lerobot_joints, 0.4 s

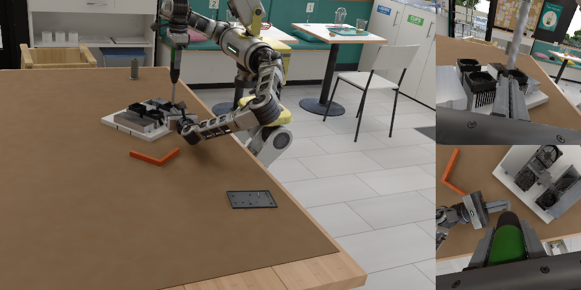R joints 112 -3 -81 74 -71 102 -99, 386 90 299, 1 0 -100, 0 -100 0, 37. L joints 69 60 -106 101 10 51 -131, 381 98 108, 0 -100 0, -100 0 0, 2. Torso joints 332. Base. Camera 946 1704 818, -39 -81 -44, -92 38 11
{"right_j1.pos": 111.9, "right_j2.pos": -3.5, "right_j3.pos": -81.3, "right_j4.pos": 74.0, "right_j5.pos": -70.9, "right_j6.pos": 102.2, "right_j7.pos": -98.7, "right_grip.pos": 34, "left_j1.pos": 68.6, "left_j2.pos": 60.5, "left_j3.pos": -105.5, "left_j4.pos": 100.7, "left_j5.pos": 9.6, "left_j6.pos": 51.2, "left_j7.pos": -131.3, "left_grip.pos": 2, "t1.pos": 332.3, "forward.pos": 0.0, "left.pos": 0.0, "turn_left.pos": 0.0}

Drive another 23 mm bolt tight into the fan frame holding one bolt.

{"right_j1.pos": 110.6, "right_j2.pos": -2.9, "right_j3.pos": -81.9, "right_j4.pos": 76.5, "right_j5.pos": -71.5, "right_j6.pos": 100.8, "right_j7.pos": -97.2, "right_grip.pos": 0, "left_j1.pos": 68.7, "left_j2.pos": 60.6, "left_j3.pos": -105.5, "left_j4.pos": 100.9, "left_j5.pos": 9.5, "left_j6.pos": 51.1, "left_j7.pos": -131.2, "left_grip.pos": 4, "t1.pos": 332.4, "forward.pos": -0.1, "left.pos": 0.0, "turn_left.pos": 0.0}
